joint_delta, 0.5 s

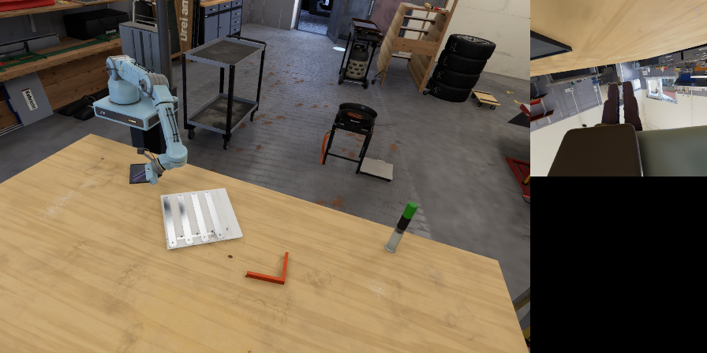R joints -60 78 -10 59 -75 90 -72, 534 411 837, 54 -68 -50, 78 62 0, 6. Torso joints 575. Base. Camera 1416 1170 1691, -79 -19 -58, -32 94 12

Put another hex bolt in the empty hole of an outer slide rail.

R501498500504500498503494 B501618499
